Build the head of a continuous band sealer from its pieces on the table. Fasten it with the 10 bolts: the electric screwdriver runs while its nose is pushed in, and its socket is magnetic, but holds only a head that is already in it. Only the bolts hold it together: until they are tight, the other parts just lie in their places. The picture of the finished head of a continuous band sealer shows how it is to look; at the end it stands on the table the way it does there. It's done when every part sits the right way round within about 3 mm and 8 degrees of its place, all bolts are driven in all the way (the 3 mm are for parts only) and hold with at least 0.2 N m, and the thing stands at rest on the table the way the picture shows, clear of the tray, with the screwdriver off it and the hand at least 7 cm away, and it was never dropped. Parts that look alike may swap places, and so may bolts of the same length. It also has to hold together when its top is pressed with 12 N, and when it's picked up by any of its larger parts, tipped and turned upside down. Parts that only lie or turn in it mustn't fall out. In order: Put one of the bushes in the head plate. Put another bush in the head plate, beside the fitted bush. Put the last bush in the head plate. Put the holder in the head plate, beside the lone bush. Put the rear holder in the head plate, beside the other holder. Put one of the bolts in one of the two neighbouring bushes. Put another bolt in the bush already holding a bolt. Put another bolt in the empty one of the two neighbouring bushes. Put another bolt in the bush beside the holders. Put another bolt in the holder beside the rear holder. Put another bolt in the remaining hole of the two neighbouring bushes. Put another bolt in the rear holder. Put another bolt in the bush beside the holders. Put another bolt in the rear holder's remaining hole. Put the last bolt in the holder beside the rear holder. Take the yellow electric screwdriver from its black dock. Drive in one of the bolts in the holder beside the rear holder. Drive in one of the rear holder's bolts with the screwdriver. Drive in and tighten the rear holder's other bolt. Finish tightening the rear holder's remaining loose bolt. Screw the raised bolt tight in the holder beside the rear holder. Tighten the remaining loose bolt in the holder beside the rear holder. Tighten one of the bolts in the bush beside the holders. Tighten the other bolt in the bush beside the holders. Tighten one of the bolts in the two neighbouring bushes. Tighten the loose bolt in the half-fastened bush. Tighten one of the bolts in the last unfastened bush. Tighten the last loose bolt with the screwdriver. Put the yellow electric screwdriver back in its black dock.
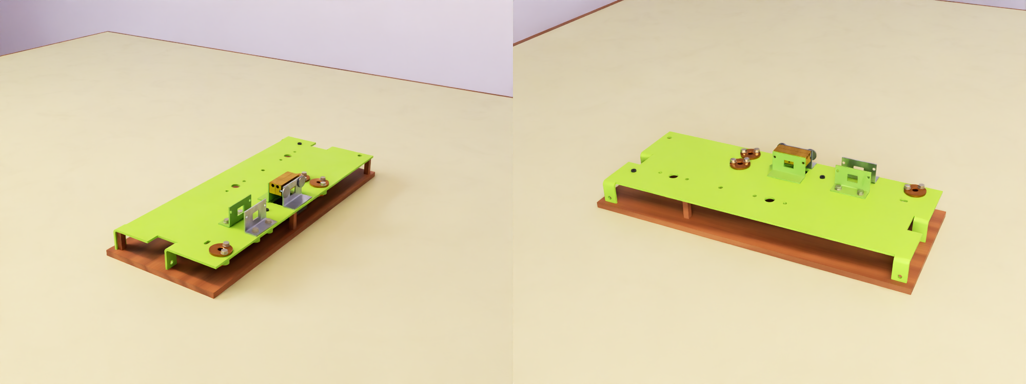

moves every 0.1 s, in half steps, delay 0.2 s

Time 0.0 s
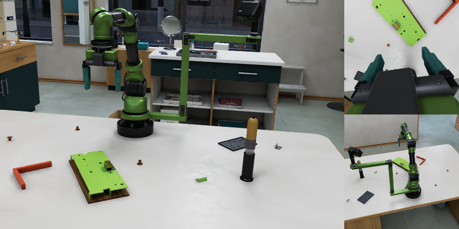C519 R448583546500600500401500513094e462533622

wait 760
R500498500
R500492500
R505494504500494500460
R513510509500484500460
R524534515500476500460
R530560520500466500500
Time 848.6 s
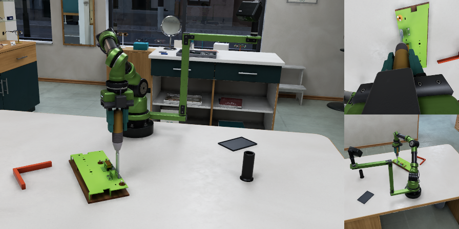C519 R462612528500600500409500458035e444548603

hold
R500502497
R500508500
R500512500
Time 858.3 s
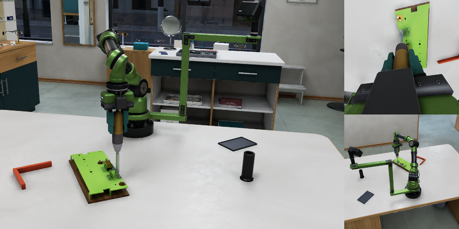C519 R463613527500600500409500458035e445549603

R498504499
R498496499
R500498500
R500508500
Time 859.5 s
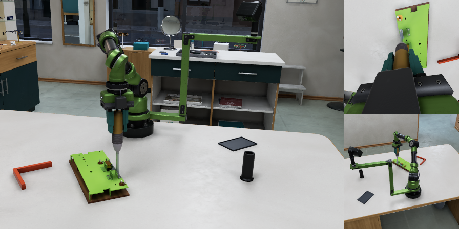C519 R462613527500600500409500458035e445548603

hold
R501508498
hold
R503506500
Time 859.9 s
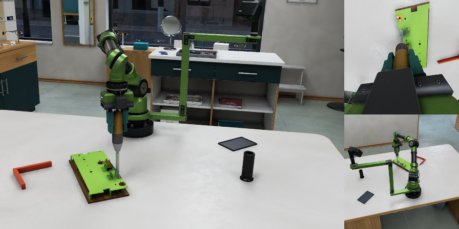C519 R462613527500600501409500459035e445549602

R502506501
hold
R499506502
hold
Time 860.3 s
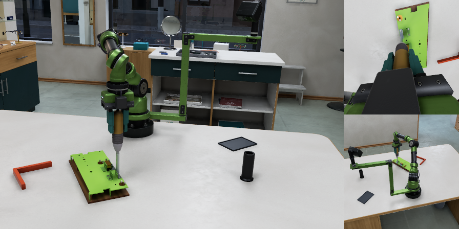C519 R463613527500600500409500458035e445548603

hold
R498508499
hold
hold
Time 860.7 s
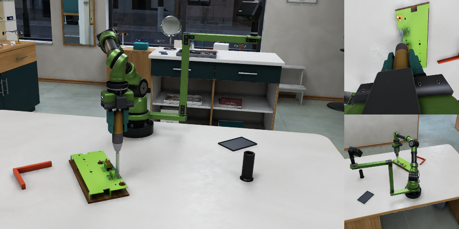C519 R463613527500600500409500458035e445548603

R500510500
hold
R500510500
hold
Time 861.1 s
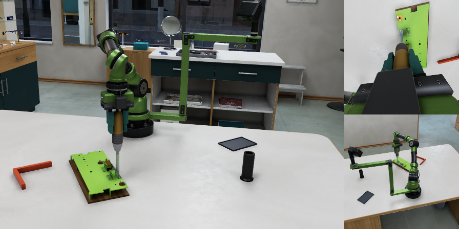C519 R462613527500600500409500458035e445548603

hold
hold
hold
hold
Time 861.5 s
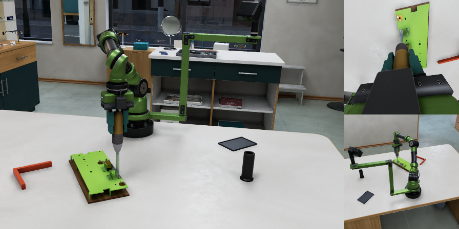C519 R462613527500600500409500458035e445548603

hold
hold
hold
hold
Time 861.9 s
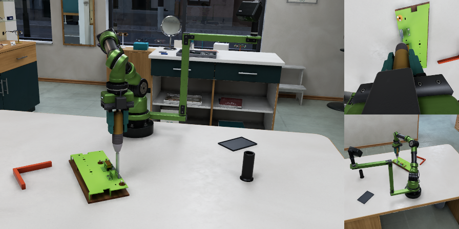C519 R462613527500600500409500458035e445548603

hold
hold
hold
R500502500
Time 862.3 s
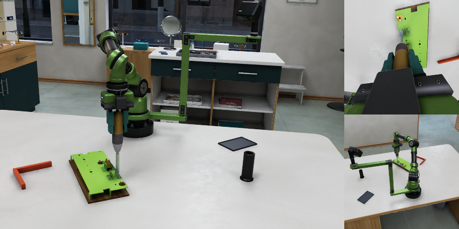C519 R462613527500600500409500458035e445548603

R500496500
R499494502e493502502
R500492503
R502490501
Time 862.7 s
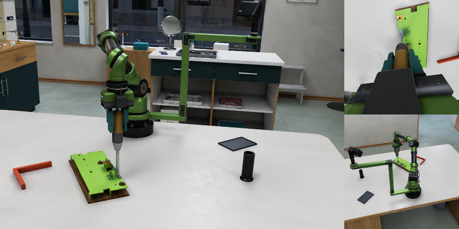C519 R462612527500600500409500458035e445548603

hold
R500494500
hold
hold
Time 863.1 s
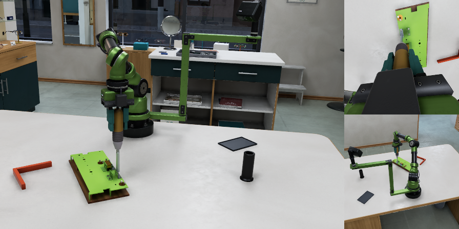C519 R463611528500600500409500458035e444548603

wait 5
R500492500
R500484500
R501474498
R501468498
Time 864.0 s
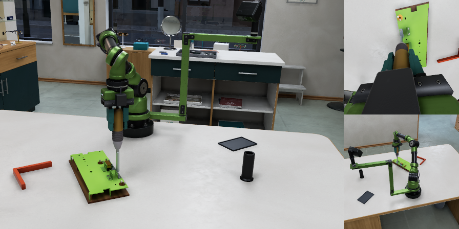C519 R463611528500600500409500458035e444548603

R501470496
R501480493
R501490496
hold
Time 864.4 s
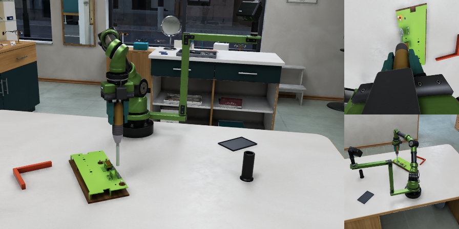C519 R463604527500600500409500458035e446547603

R500498500
hold
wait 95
R499502504
R498508509
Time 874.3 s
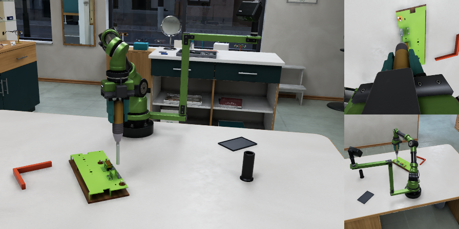C519 R463604527500600500409500458035e446548603

R499514507
R500518503
R500520500
R500520500
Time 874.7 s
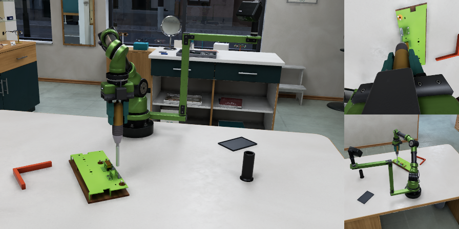C519 R463606528500600500409500458035e446547604

R500514500
R500508500
R498506499
R498504499
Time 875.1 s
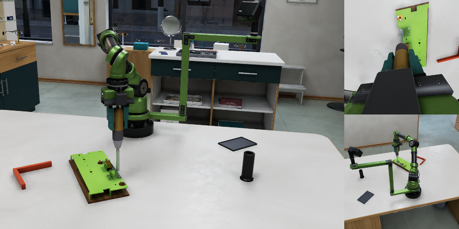C519 R463610528500600500409500458035e445548603

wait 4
R500498500
hold
hold
hold
R499500502
R499504502
R500502500
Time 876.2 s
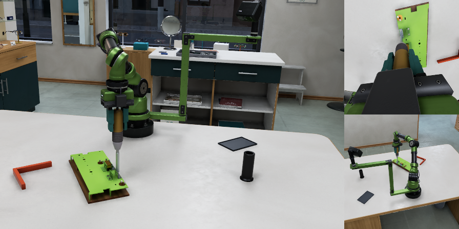C519 R462611528500600500409500458035e445548603

R501500498
hold
R500498497
hold
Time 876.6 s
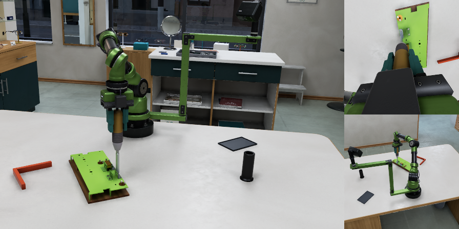C519 R462612528500600500409500458035e444548603

R500500500
R500504500
R500510500
R498512499
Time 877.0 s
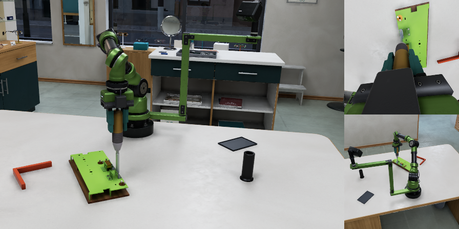C519 R462612527500600500409500458035e445548603

R498510499
R498510499
R500510500
hold
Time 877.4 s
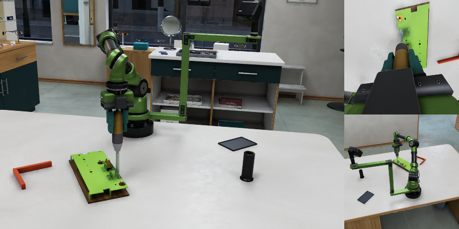C519 R462613527500600500409500458035e444549603

hold
hold
hold
hold
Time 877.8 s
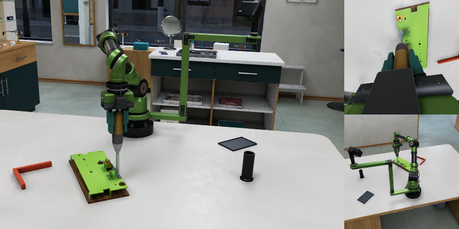C519 R462613527500600500409500458035e444549603

hold
hold
hold
hold
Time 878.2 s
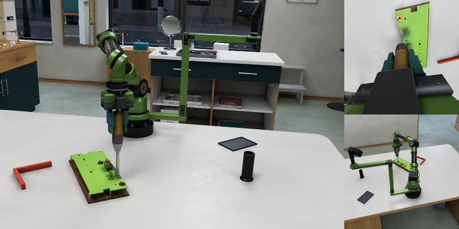C519 R462613527500600500409500458035e444549603

hold
hold
hold
R500504500
